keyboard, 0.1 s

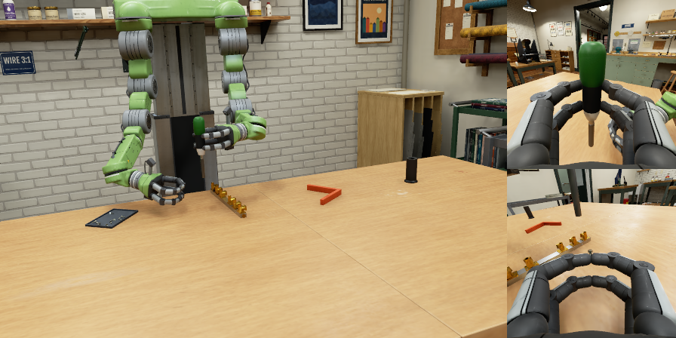R -246 418 1342, 91 25 -32, -35 6 -93, 0, tips 18 -7 130, 18 6 130, -18 6 130, -18 -6 130. L -172 246 1335, -66 1 -75, -75 1 66, 22, tips 19 19 145, 18 -19 145, -18 -18 145, -18 20 146. Base. Camera 1242, -1 25 97, 100 5 0

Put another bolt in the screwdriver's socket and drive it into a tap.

R> d11 r1 w1 k2 l3 L> x15
